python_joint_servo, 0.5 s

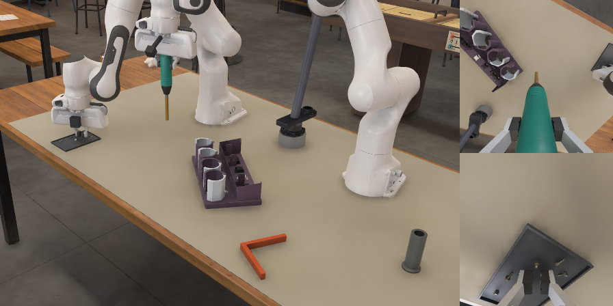R joints -11 31 -8 130 12 20 -65, 554 -539 22, 1 0 -100, -59 81 0, 9. L joints -81 -32 125 86 27 76 63, 431 -199 345, 0 0 -100, 38 -93 0, 36. Camera 1479 1068 888, -65 -61 -46, -70 72 4
right.servo_j([-0.183, 0.540, -0.134, 2.269, 0.218, 0.343, -1.131])
right.gripper.move(0.009)
left.servo_j([-1.414, -0.562, 2.176, 1.507, 0.470, 1.319, 1.104])
left.gripper.move(0.036)

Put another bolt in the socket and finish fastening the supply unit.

right.servo_j([-0.188, 0.553, -0.129, 2.265, 0.221, 0.333, -1.132])
left.servo_j([-1.414, -0.562, 2.175, 1.505, 0.469, 1.322, 1.104])
left.gripper.move(0.026)
